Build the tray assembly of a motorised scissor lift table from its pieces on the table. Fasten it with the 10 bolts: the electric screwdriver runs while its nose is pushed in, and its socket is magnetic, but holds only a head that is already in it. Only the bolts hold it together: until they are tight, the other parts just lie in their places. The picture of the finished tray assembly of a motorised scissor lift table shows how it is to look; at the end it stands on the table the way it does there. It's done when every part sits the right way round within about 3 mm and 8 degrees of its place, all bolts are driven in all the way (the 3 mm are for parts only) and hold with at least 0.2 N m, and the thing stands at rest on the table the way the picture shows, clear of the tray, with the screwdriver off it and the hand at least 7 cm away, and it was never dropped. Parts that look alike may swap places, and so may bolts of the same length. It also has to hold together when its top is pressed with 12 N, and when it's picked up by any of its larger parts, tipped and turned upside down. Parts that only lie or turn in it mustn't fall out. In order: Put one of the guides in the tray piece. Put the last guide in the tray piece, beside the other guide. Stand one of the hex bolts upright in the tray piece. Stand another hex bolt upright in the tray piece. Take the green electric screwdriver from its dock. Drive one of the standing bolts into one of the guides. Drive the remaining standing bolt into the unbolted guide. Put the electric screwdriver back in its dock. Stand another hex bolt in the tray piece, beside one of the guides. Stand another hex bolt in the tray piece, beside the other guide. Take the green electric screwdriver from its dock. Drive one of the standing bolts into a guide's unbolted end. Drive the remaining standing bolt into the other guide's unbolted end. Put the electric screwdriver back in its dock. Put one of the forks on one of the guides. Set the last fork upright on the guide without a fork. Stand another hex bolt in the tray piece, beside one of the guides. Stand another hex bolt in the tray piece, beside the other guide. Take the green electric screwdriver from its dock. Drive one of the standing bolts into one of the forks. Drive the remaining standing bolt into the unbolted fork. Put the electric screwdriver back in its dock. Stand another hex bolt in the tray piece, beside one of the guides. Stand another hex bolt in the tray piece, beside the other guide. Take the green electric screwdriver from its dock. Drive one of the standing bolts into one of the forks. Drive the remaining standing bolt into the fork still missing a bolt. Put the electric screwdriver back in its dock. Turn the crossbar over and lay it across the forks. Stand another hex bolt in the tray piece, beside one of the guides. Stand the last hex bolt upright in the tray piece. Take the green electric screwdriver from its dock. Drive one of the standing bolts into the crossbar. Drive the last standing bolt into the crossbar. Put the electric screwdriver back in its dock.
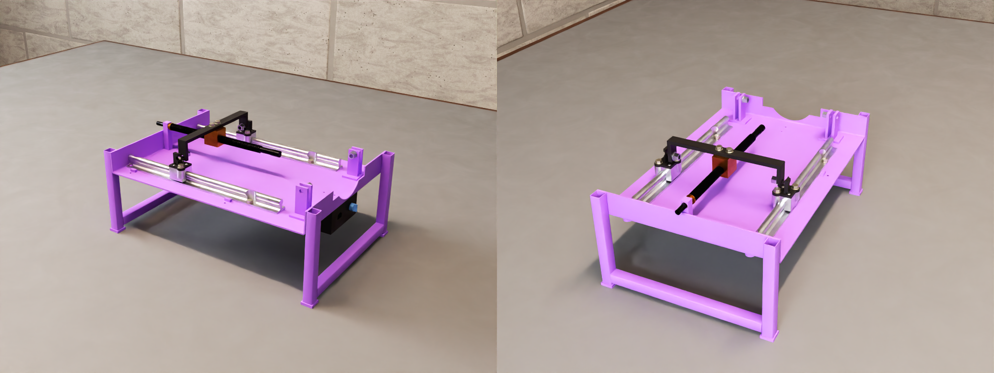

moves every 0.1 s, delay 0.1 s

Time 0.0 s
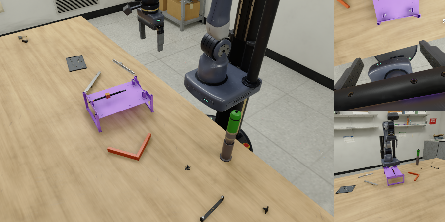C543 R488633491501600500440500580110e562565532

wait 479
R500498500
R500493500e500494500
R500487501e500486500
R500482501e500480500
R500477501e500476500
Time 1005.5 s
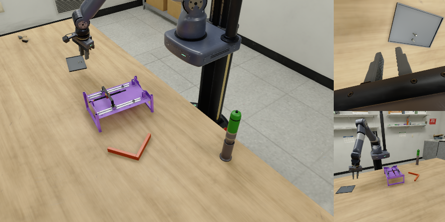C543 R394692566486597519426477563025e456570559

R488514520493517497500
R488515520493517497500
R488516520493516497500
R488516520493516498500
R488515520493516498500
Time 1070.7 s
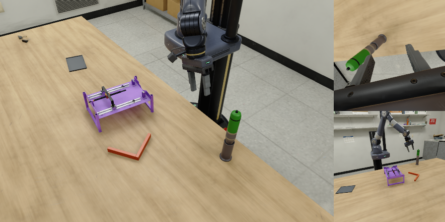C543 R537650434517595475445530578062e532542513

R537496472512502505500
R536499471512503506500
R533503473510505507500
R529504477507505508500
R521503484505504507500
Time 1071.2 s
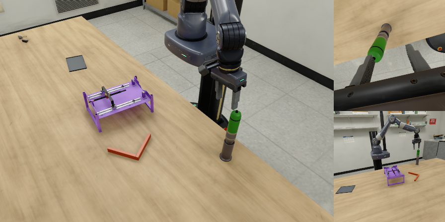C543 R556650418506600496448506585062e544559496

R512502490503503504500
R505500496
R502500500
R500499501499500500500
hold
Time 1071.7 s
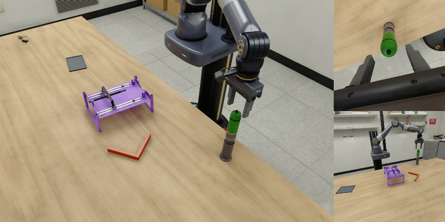C543 R561651414500600500451500587062e547563493

hold
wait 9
R500500501
R499502500
R499507500
R499515500
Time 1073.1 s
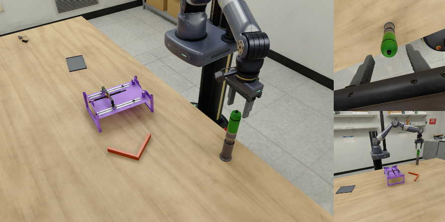C543 R560651413500600500451500587062e547564492

R499523501
R499529500
R499529500500500500500
R499527500
R500521500
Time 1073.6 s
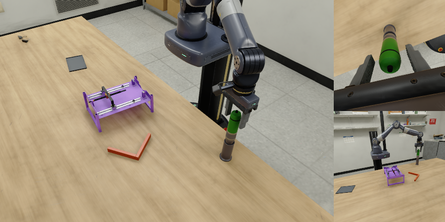C543 R560666413500600500451500587062e548571488

R500512501
R500505501
hold
R500499501
R500499501500500500460
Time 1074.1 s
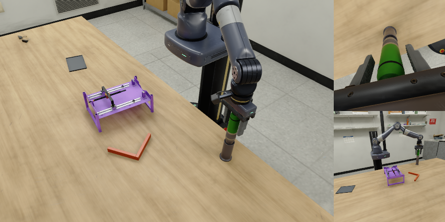C543 R560671413500600500451500587062e548573487

R500499501500500500460
R500499501500500500460
R500499501500500500460
R500499501500500500460
hold
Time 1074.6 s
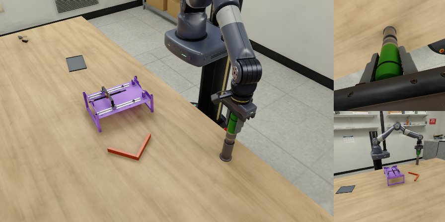C543 R560671413500600501451499587037e548573487

hold
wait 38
R500498500
R500495501
R500489501
R500477501
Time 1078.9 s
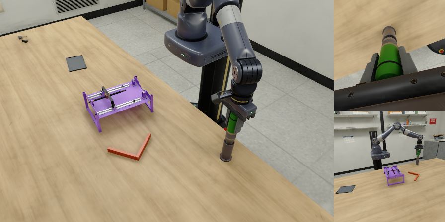C543 R560669413500600500451500587037e548572487

R500466501
R500458501
R499457502
R498459503
R495466506
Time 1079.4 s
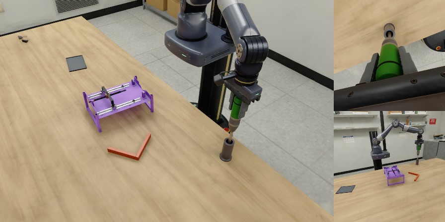C543 R560649413500600500451500587037e547563493

R487478512
R478488518
R470494523
R464495527
R461496530
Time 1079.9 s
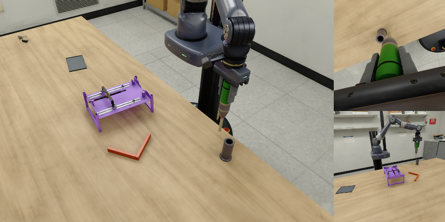C543 R547643423500600500451500587037e540552502

R461496532
R460496534
R460495534
R461495533
R461496532
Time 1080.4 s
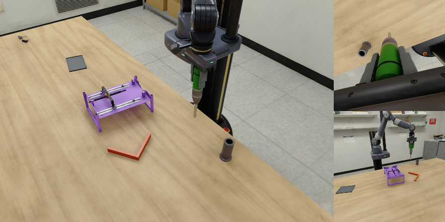C543 R525642441500600500451500587037e531541515

R460498533
R460500533
R462499533
R462497532
R462496532
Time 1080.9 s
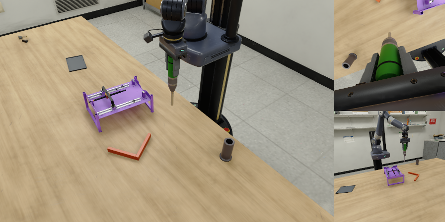C543 R504642459500600500451500587037e523535526

R460497532
R461497532
R462497531
R465498530500500501500
R470498527
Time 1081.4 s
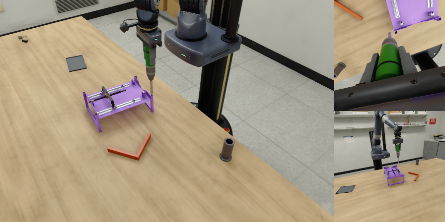C543 R483641476500600500451500587037e517532535

R480497519
R489498510
R495498504
hold
hold
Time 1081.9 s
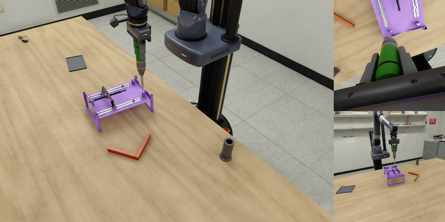C543 R477641481500600500451500587037e515532537

hold
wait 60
R501500501
R502502502
R502504502
R502505502
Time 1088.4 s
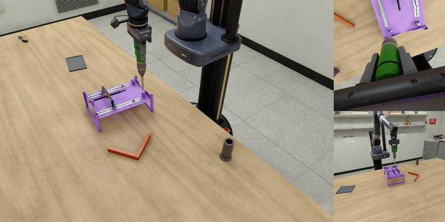C543 R478642481500600500451500587037e515532537

R502505501
R501504501
R500503502
R500502502
R500502501
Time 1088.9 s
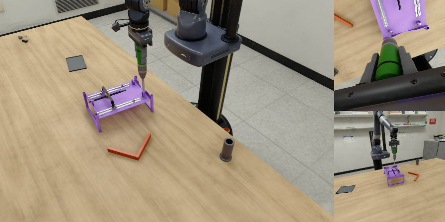C543 R478645481500600500451500587037e514532536

R500504501
R500504501
R500503501
hold
hold
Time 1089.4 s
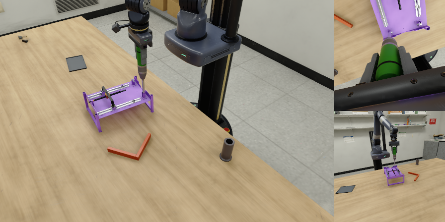C543 R478646481500600500451500587037e514533535

R500502501
hold
hold
R500501501
hold
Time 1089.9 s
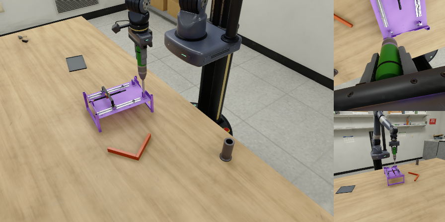C543 R478646481500600500451500587037e514533535

hold
R500502502
R499501502
R499499502
R500497501
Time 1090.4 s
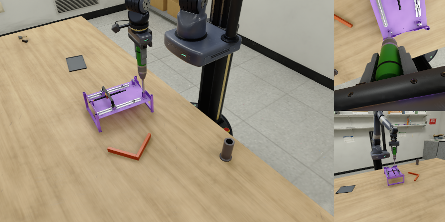C543 R478646482500600500451500587037e514533535

R500491501
R500485501
R500481501
R501482502
R501487501
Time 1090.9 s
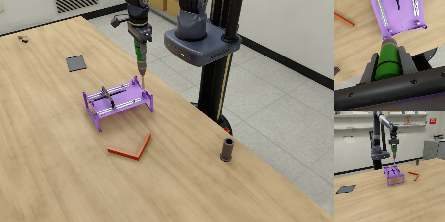C543 R478639482500600500451500587037e516531539

R500494501
hold
hold
hold
hold
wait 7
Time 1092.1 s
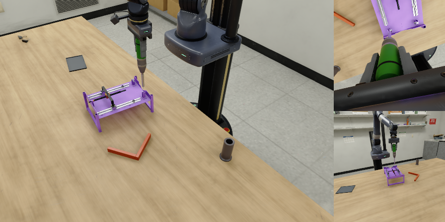C543 R478638482500600500451500587037e516531539

hold
hold
hold
hold
hold
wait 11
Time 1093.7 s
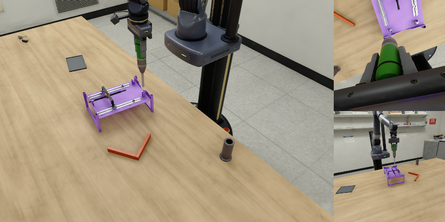C543 R478638482500600500451500587037e516531539

hold
hold
hold
hold
hold
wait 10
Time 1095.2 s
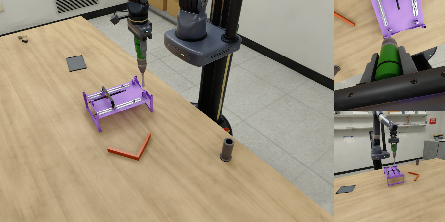C543 R478638482500600500451500587037e516531539

hold
hold
hold
hold
hold
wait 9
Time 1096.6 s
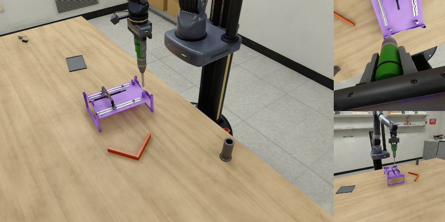C543 R478638482500600500451500587037e516531539

hold
R498498501
R495498500
R487497498
R477496497
R467495497
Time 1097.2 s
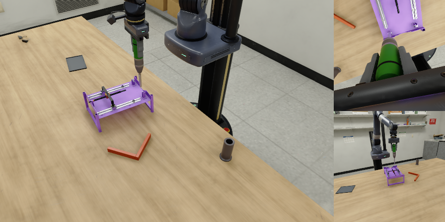C543 R472638481500600500451500587037e514532537

R460495496
R456495494
R454495493
R456496495
R459497497
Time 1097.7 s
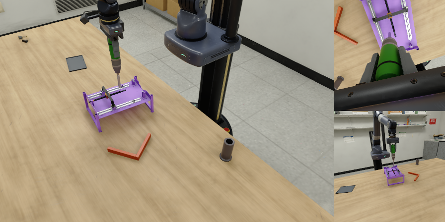C543 R448636477500600500451500587037e501539531

R470499498
R482503499
R493504500
R499502500
R501500501
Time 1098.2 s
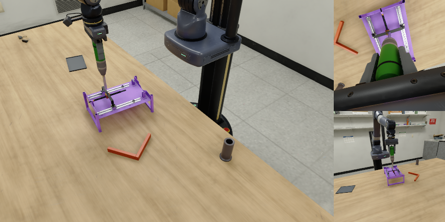C543 R439638476500600500451500587037e495543529

hold
R500498501
hold
hold
hold
hold
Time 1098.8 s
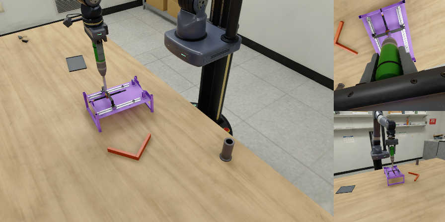C543 R439639476500600500451500587037e495543529

hold
hold
hold
hold
hold
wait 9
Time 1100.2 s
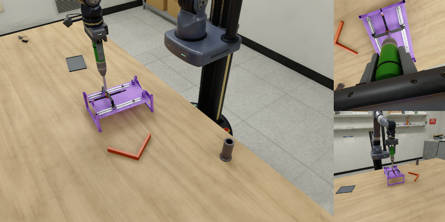C543 R439639476500600500451500587037e495543529

hold
hold
hold
hold
hold
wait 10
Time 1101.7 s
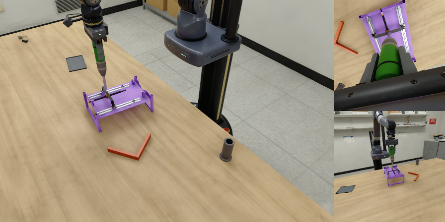C543 R439639476500600500451500587037e495543529

hold
hold
hold
hold
hold
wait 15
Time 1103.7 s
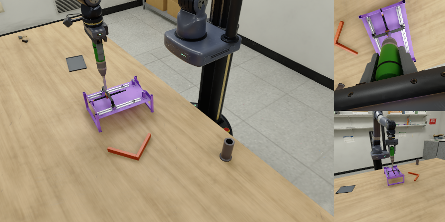C543 R439639476500600500451500587037e495543529

hold
hold
hold
hold
hold
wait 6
